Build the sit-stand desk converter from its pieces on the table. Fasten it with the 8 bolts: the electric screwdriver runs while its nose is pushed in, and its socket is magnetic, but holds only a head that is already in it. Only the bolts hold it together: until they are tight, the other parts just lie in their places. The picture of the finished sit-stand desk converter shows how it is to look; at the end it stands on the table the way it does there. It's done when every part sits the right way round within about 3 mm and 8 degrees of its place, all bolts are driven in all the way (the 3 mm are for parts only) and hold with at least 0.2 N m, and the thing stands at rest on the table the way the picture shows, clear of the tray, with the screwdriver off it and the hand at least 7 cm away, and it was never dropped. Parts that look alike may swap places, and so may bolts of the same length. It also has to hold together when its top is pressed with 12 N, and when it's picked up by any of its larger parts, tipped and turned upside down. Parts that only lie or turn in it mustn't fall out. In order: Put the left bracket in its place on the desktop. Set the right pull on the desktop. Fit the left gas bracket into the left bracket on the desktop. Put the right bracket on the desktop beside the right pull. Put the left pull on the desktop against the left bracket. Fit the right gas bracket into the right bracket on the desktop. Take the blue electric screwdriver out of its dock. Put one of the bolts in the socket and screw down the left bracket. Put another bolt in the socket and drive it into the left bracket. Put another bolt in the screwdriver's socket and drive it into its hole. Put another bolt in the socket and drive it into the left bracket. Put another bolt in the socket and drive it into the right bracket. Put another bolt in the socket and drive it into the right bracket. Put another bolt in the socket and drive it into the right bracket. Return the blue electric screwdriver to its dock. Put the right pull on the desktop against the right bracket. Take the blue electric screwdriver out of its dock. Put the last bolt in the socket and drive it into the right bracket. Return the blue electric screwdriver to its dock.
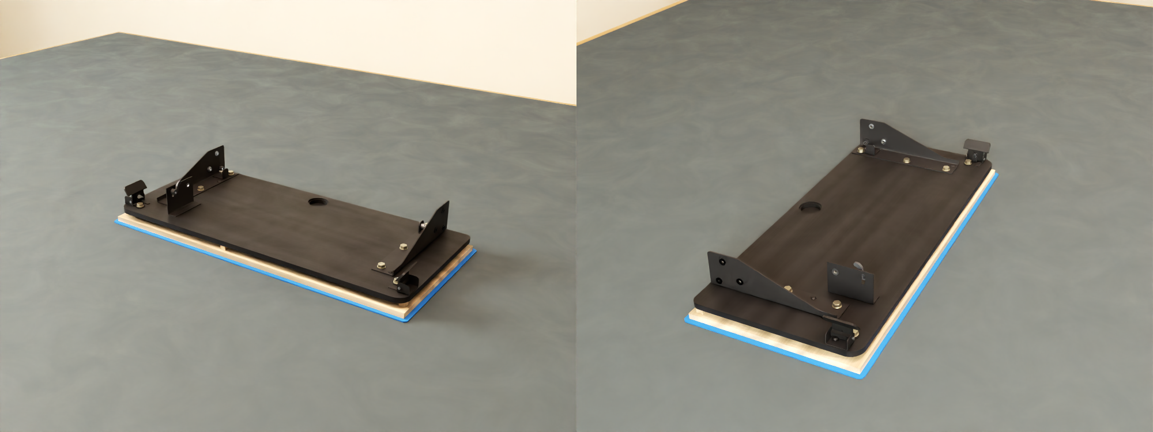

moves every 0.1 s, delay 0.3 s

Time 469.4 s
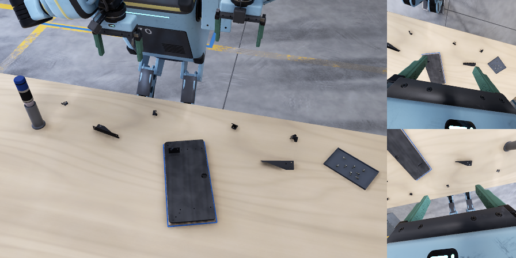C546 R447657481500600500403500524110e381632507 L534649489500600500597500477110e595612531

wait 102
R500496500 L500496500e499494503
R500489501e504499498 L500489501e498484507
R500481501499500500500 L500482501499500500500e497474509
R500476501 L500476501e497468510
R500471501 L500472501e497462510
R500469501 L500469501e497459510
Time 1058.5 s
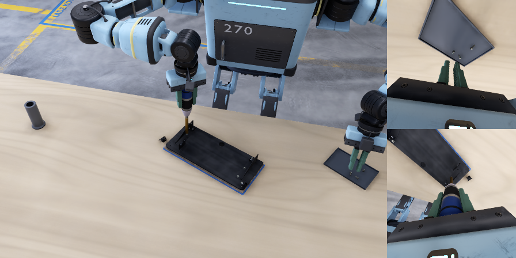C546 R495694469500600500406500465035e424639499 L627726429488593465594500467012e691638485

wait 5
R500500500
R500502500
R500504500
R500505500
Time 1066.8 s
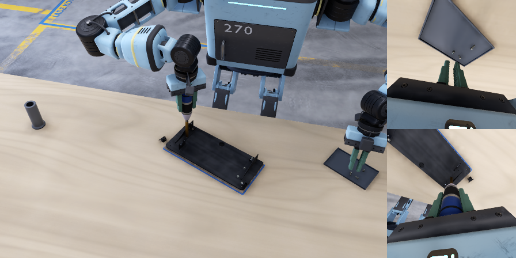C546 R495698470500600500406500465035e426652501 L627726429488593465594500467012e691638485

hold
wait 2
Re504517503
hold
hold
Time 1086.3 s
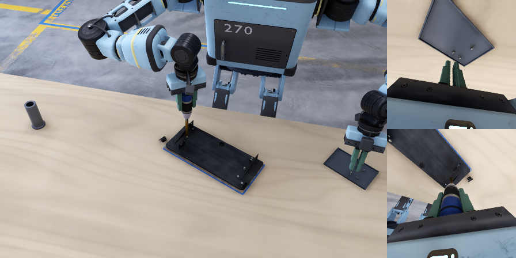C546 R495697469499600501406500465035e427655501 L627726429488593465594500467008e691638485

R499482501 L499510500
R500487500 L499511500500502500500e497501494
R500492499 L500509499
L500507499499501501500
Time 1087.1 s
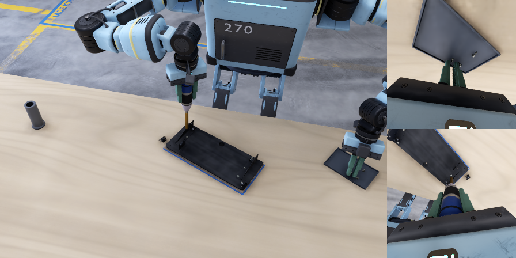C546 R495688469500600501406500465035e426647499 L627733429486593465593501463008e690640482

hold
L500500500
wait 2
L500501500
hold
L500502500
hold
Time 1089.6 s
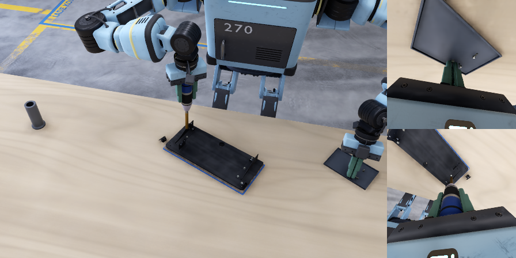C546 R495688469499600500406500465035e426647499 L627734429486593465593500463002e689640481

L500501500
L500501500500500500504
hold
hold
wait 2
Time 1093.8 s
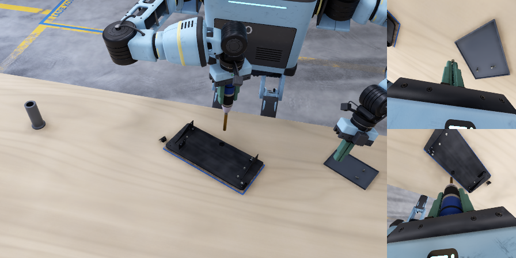C546 R531684463499600501406499465035e459640471 L610719436464591480593537506002e690638482

R544495492500500499500 L467499516521481514500
R540498492 L467499516522481514500
R533501492 L469499515524482513500e491507487
R524503494 L470500514525483512500
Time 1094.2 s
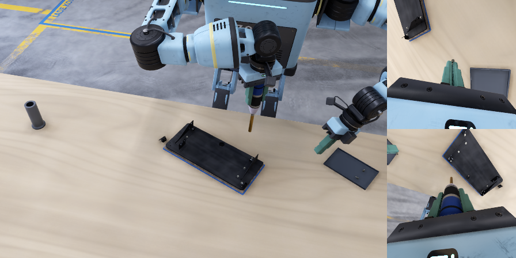C546 R549682459499600501406499465035e474638466 L597719442449586492576549542002e688640479

R516503496 L470503514526484510500
R509503498 L470506516526485509500
R505502499 L472506515525486508500
L476506512521489507500
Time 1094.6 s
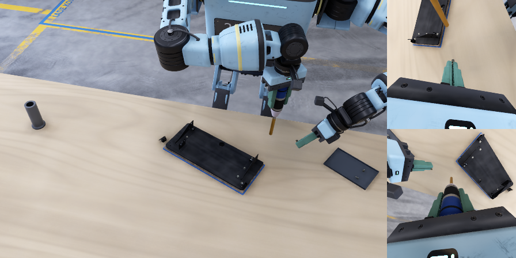C546 R564682456500600501406500465035e488637464 L583718449434575504550540577002e684644473

L481506509517492505500
L488505506512494503500
L493503503507497502500
L497501502503499501500
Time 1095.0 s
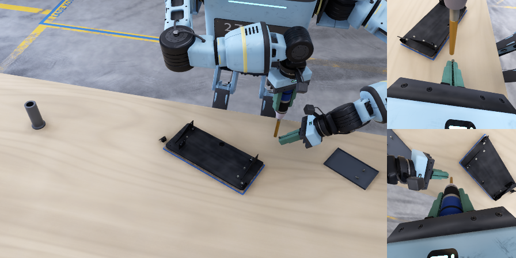C546 R567684456500600501406500465035e491638464 L570721456423561517527508596002e677653468

L499500501
hold
hold
hold
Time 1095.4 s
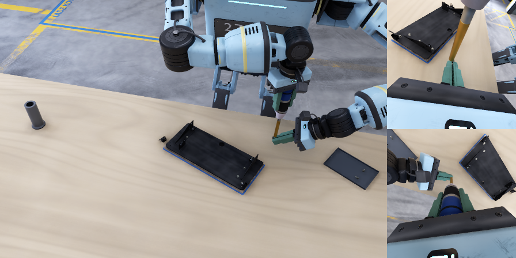C546 R567683456500600501406500465035e491638464 L567722457420558519523500597002e676655467

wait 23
R500501501
R498503503
R497505504
R498505504
R499505502 L500499500
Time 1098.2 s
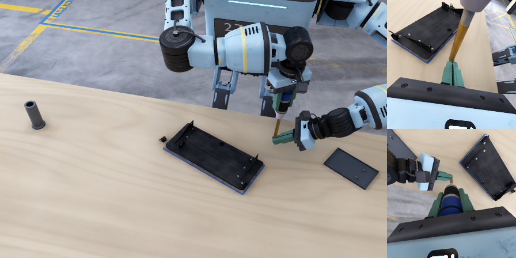C546 R567684456500600501406500465035e491638464 L567722457421558519523500597002e676655467

R500504501
L500499500
R500501500
R500500500
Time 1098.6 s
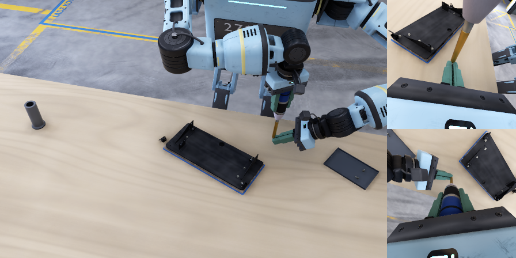C546 R566686457500600501406501465035e490640464 L568723457421558519523500597002e676655467

R500499500
R500499501
R499500501
hold
R498500500
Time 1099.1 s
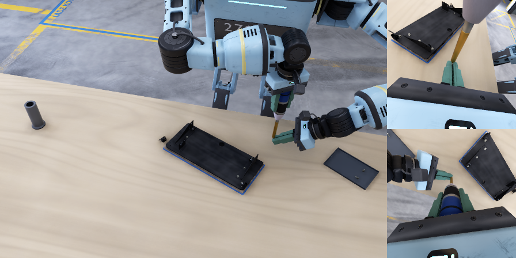C546 R566686457500600501406500465035e490640464 L567722457421558519523500597002e676655467

R499499499
R500499498
hold
R502499499
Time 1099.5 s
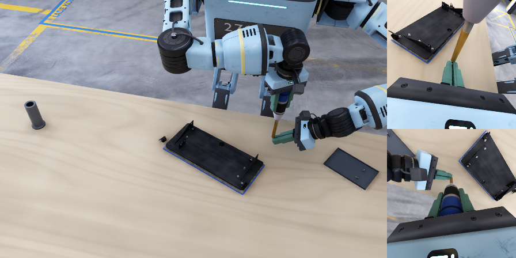C546 R566686457500600501406501465035e489640464 L567722457421558519523500597002e676655467

R502499500
R502499501
R501500502
R499499502
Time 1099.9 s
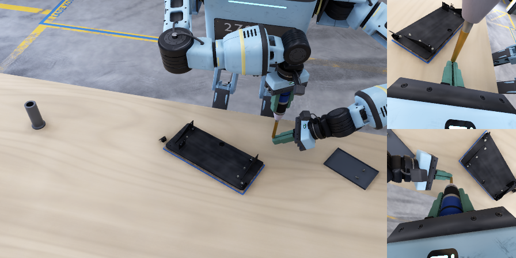C546 R566686457500600502406500465035e490640464 L568722457421558519523500597002e676655467

R498499501
R498500500
R499500499501506500500
R500500499500513500500
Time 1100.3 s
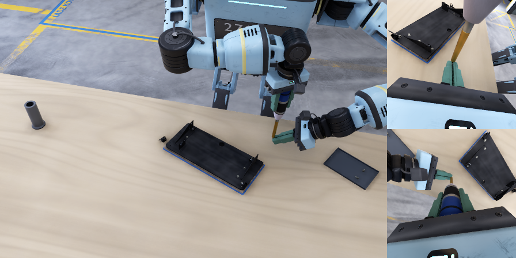C546 R566686458500600500406500465035e490639464 L568722457421558519523500597002e676655467

R500500499500517501500
R501500499500518501500
R501500500500518500500
R500500500500518500500
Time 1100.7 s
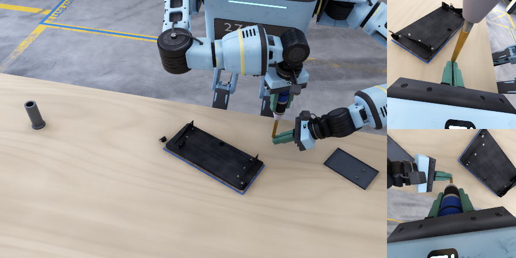C546 R566686457500600501403501477035e489640464 L568722457421558519523500597002e676655467

R500500500500518500500
R500500500500518500500
R500500501499518500500
R500499501499518500500 L500499500500500500490
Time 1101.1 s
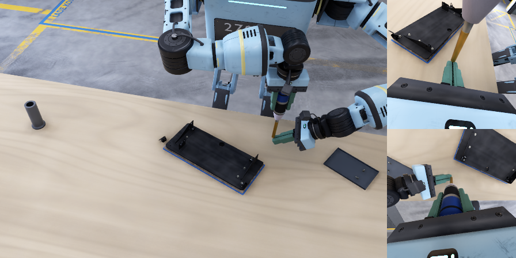C546 R566686457500600502400500509035e490641464 L568722457421558519523500597001e676655467

R500499500500518500500
R500500500500518499500
R500500500500518499500 L500500500500500500504
R500499500500518500500
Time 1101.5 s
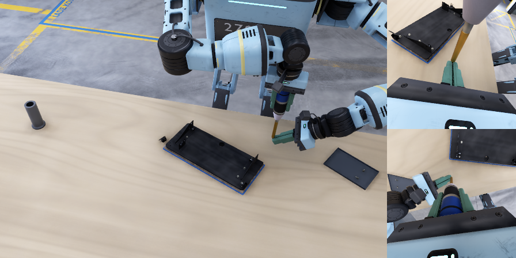C546 R566686457500600501406500533035e490641464 L567722457421558519523500597002e676655467

R500500500500518500500 L500500500500500500490
R500500500500518500500
R500501500500518500500 L500500500
R500500500500517500500
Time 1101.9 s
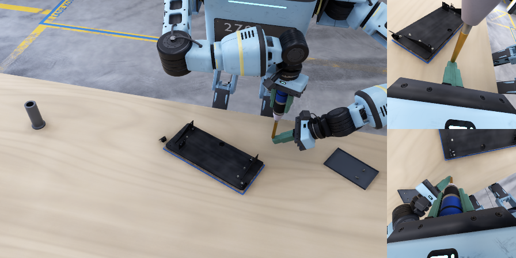C546 R566687457501600501420501560035e489642465 L568722457421558519523500597000e676655467

L500499500500500500504
R500500500500499500500
R500500500500495500500
hold
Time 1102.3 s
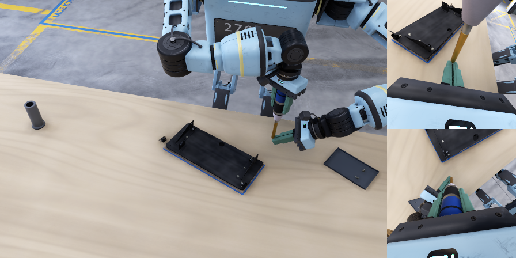C546 R566687457502600501436500577035e489643465 L568722457421558519523500597002e676655467

hold
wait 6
Re497477497
hold
L500499500
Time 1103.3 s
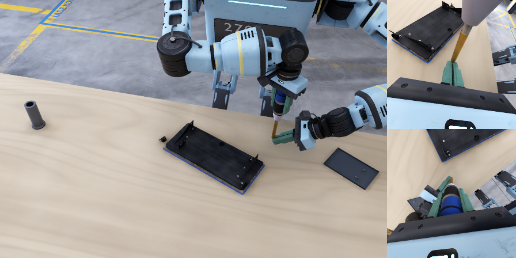C546 R566687457502600501433501574035e489643465 L568722457421558519523500597002e676655467

hold
hold
hold
hold
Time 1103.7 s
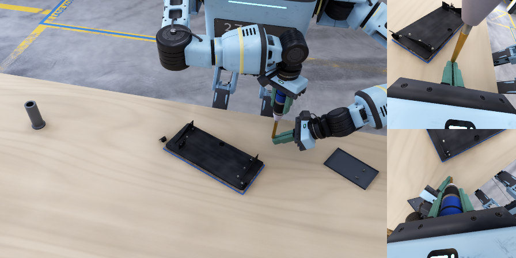C546 R566687457502600501433500574035e488637464 L568722457421558519523500597002e676655467

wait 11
L500500500500500500514
L500500500500500500512
hold
hold
hold
R500498500 L502500500
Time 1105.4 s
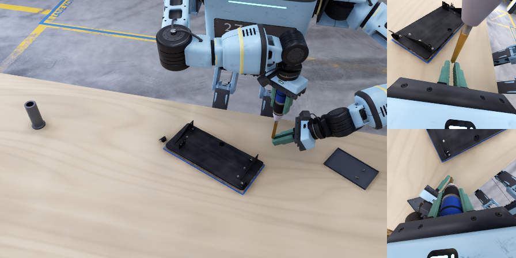C546 R566687457502600501432500574035e488637464 L568722457421558519523500597014e676655467

R500496500 L505499500
R500493500 L507499499
R500491501 L507500499
R500491501 L504500499
R500493500
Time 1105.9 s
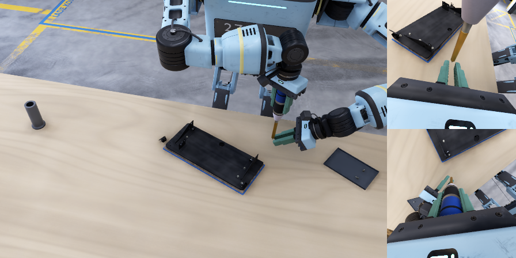C546 R566687457502600501432500574035e488637464 L569722457421558519523500597014e677655468

R500496500
hold
hold
hold
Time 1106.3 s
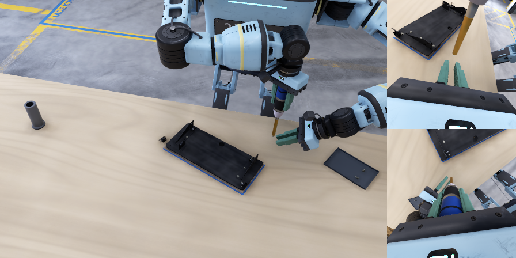C546 R566684457502600501432500574035e488635464 L570722456421558519523500597014e678654469

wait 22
L501500500500501500503
R496498500500498500500 L502499499498502500500
R490499501500495500500 L503498499495504500495
R482499501500491500500 L505497498490508500500
R474500500500487500500 L508495496486512500500e503492500
